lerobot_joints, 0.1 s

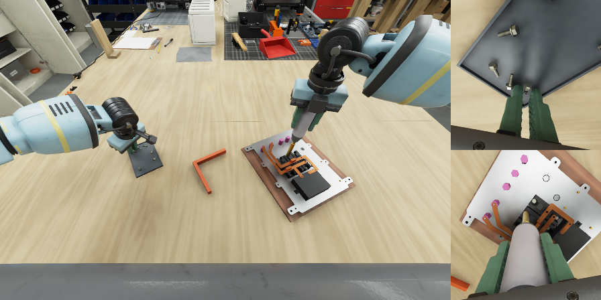R joints 122 40 -88 93 -87 94 68, 549 -220 186, 0 0 -100, -26 -96 0, 36. L joints 110 44 -102 85 -114 78 -69, 592 352 18, 15 31 -94, -89 45 0, 9. Torso joints 384. Base. Head 0 52. Camera 198 0 520, 61 0 -79, 0 -100 0
{"right_j1.pos": 121.7, "right_j2.pos": 40.4, "right_j3.pos": -87.7, "right_j4.pos": 93.1, "right_j5.pos": -87.2, "right_j6.pos": 94.2, "right_j7.pos": 68.1, "right_grip.pos": 33, "left_j1.pos": 110.2, "left_j2.pos": 43.9, "left_j3.pos": -101.8, "left_j4.pos": 84.6, "left_j5.pos": -114.3, "left_j6.pos": 78.2, "left_j7.pos": -69.5, "left_grip.pos": 9, "t1.pos": 384.2, "forward.pos": 0.0, "left.pos": 0.0, "turn_left.pos": 0.0, "pan.pos": 0.0, "tilt.pos": 52.1}

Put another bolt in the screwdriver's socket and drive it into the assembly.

{"right_j1.pos": 121.8, "right_j2.pos": 40.5, "right_j3.pos": -87.6, "right_j4.pos": 93.1, "right_j5.pos": -87.1, "right_j6.pos": 94.3, "right_j7.pos": 68.1, "right_grip.pos": 18, "left_j1.pos": 110.1, "left_j2.pos": 43.9, "left_j3.pos": -101.8, "left_j4.pos": 84.5, "left_j5.pos": -114.3, "left_j6.pos": 78.1, "left_j7.pos": -69.5, "left_grip.pos": 0, "t1.pos": 384.2, "forward.pos": 0.1, "left.pos": -0.2, "turn_left.pos": 0.0, "pan.pos": -0.1, "tilt.pos": 52.1}
